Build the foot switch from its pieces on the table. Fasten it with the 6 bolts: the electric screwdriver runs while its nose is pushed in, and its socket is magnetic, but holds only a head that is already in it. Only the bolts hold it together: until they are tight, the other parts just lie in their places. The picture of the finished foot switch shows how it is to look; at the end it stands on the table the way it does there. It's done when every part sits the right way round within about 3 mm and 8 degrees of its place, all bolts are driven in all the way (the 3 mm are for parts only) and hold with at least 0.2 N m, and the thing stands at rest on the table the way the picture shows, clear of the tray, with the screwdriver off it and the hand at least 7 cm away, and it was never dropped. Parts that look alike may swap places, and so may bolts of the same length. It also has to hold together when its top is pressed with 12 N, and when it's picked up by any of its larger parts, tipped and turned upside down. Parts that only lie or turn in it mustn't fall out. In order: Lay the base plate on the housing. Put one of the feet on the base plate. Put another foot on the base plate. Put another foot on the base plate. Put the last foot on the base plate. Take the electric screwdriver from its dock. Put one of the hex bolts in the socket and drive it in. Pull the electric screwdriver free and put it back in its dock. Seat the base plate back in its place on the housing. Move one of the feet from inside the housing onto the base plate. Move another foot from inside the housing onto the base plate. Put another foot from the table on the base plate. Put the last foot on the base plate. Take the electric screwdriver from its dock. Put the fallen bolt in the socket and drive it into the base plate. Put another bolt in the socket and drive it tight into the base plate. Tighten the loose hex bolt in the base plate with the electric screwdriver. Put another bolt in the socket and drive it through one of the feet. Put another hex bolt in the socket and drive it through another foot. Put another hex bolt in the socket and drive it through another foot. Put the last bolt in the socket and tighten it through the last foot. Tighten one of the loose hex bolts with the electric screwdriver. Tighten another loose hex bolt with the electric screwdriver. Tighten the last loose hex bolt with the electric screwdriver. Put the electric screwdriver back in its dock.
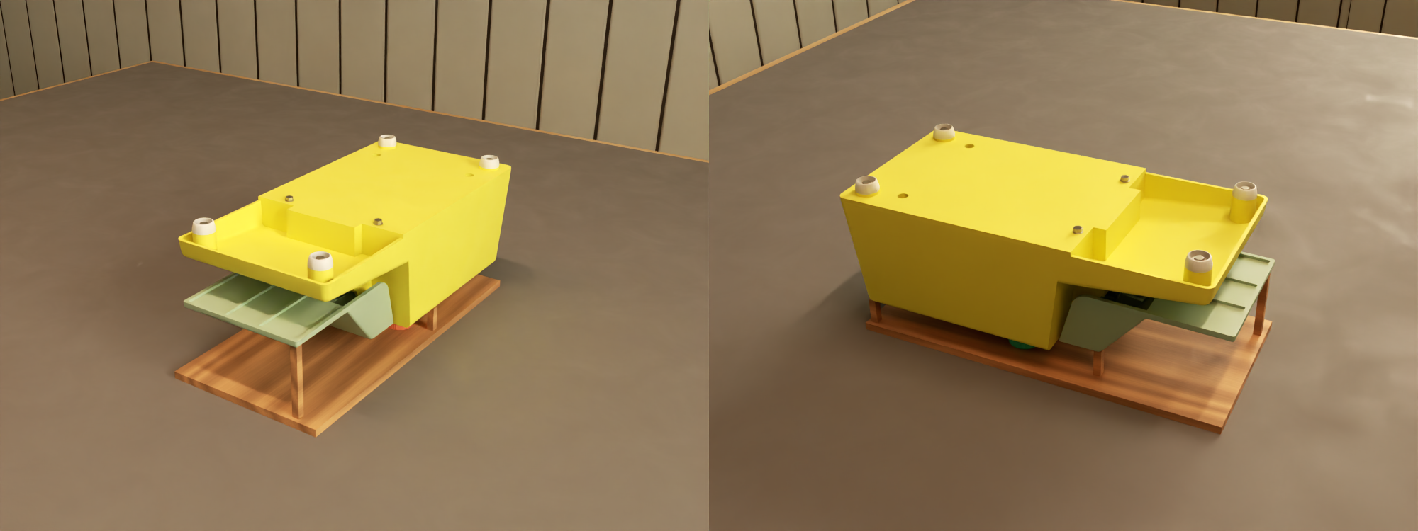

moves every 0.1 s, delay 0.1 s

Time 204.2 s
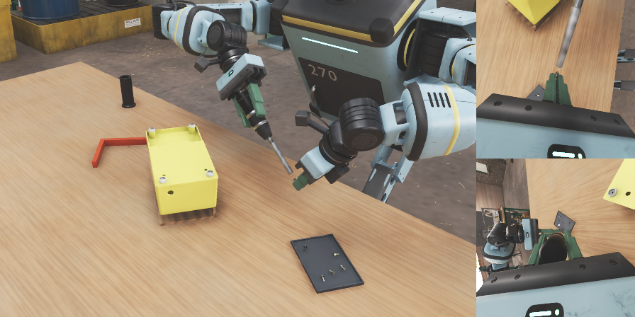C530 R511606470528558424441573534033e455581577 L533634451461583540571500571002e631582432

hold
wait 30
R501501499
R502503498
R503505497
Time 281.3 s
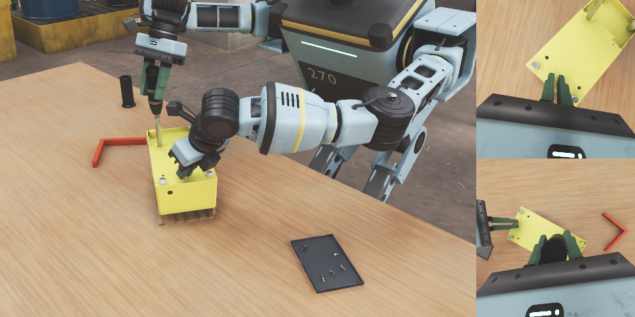C530 R453603494478593470419500559033e453579581 L472634462461583540571499571007e570595450

hold
hold
hold
hold
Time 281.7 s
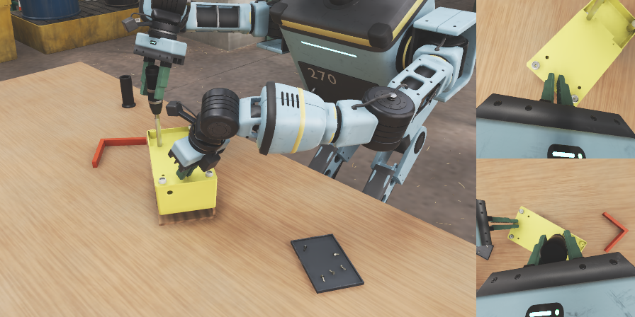C530 R453603494478593470419500559033e453579582 L472634462461583540571499571007e570595450

hold
hold
hold
hold
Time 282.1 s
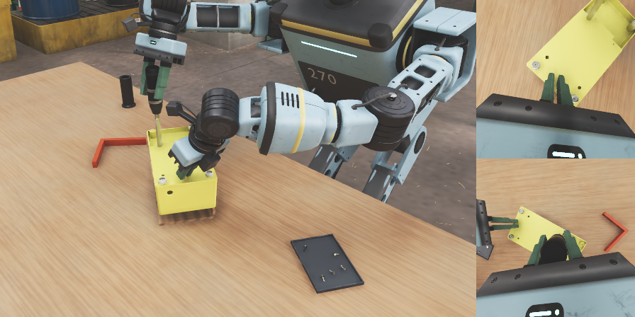C530 R453603494478593470419500559033e453579582 L472634462461583540571499571007e570595450

hold
hold
hold
hold
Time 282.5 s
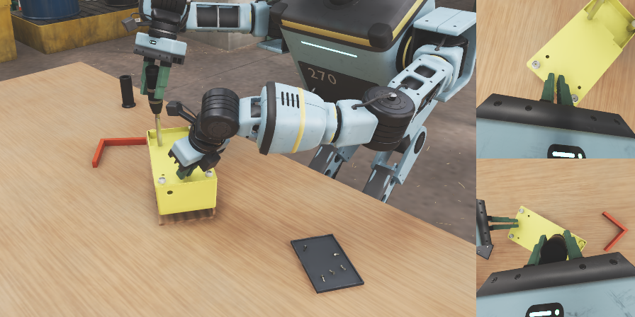C530 R453603494479593470419500559033e453579582 L472634462461583540571499571007e570595450

hold
hold
hold
hold
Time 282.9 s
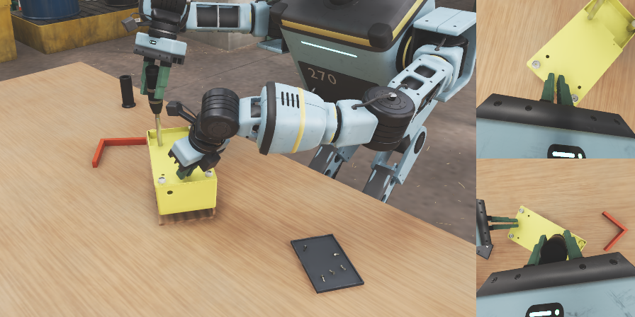C530 R453603494479593470419500559033e453579582 L472634462461583540571499571007e570595450

hold
hold
hold
hold
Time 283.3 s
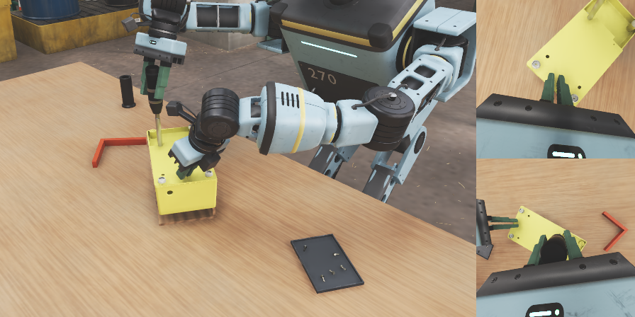C530 R453603494479593470419500559033e453579582 L472634462461583540571499571007e570595450

hold
hold
hold
hold
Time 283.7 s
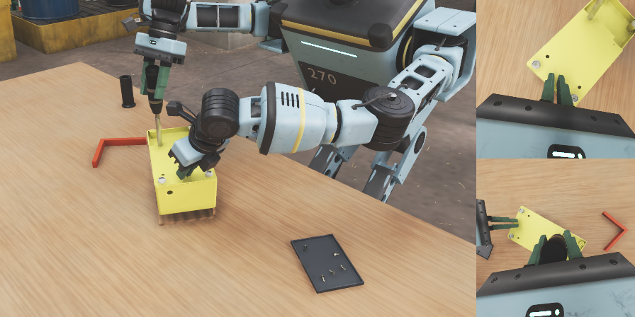C530 R453603494479593470419500559033e453579582 L472634462461583540571499571007e570595450

hold
hold
hold
hold
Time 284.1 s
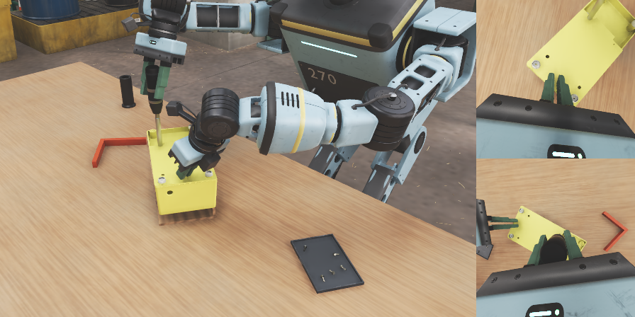C530 R453603494479593470419500559033e453579582 L472634462461583540571499571007e570595450

hold
hold
hold
hold
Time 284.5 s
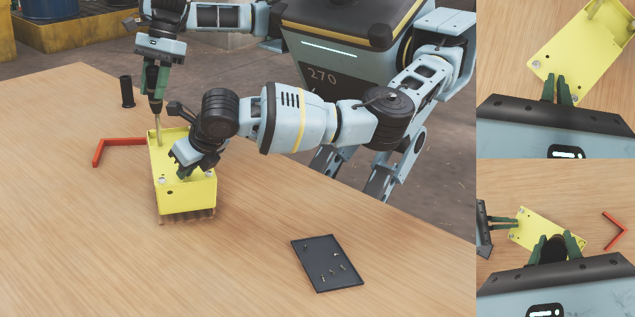C530 R453603494479593470419500559033e453579582 L472634462461583540571499571007e570595450

hold
hold
hold
hold
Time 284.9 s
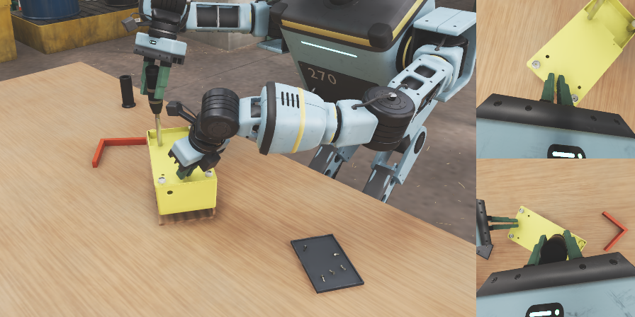C530 R453603494479593470419500559033e453579582 L472634462461583540571499571007e570595450

hold
hold
hold
hold
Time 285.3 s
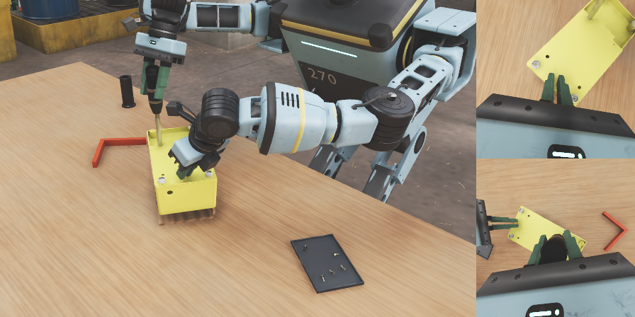C530 R453603494479593470419500559033e453579582 L472634462461583540571499571007e570595450

R499500499
hold
hold
R500500499
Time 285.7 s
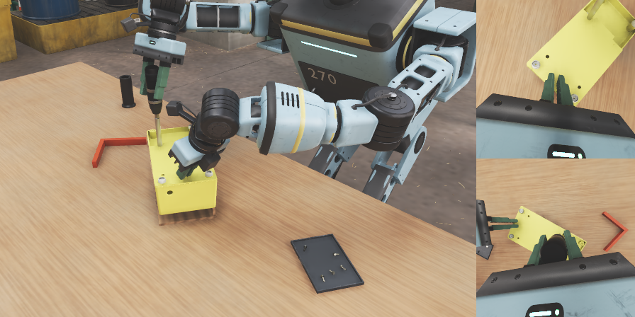C530 R453603494479593471419500559033e453579581 L472634462461583540571499571007e570595450

hold
hold
hold
hold
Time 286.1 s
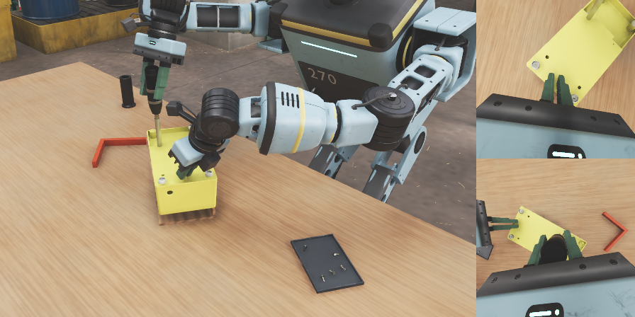C530 R453603494479593470419500559033e453579581 L472634462461583540571499571007e570595450

hold
hold
L500501500
L500502500
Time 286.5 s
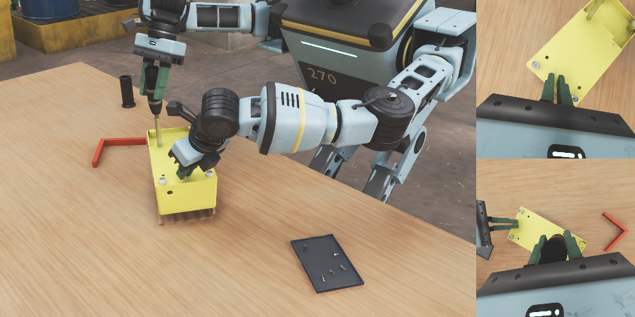C530 R453603494479593470419500559033e453579581 L472634462461583540571499571007e570595450

L500502500
L500502500
L500502500
L500502500
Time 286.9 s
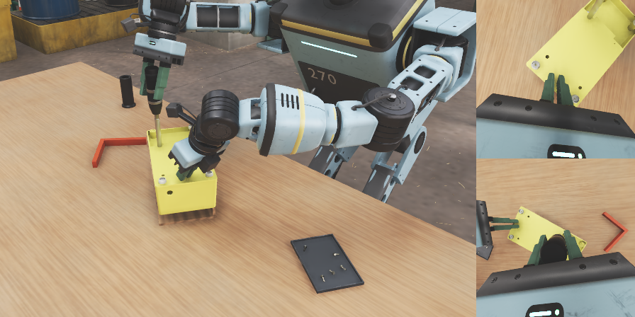C530 R453603494479593470419500559033e453579581 L472635462461583540571499571007e570596450

L500502500
hold
hold
hold
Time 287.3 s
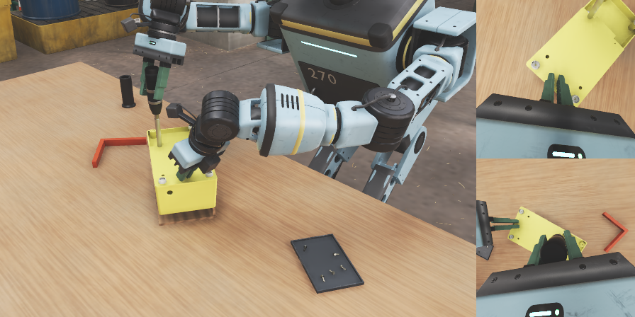C530 R453603494478593470419500559033e453579581 L472635462461583540571500571007e570596450

hold
hold
Le499506501
R500499500 L501502500
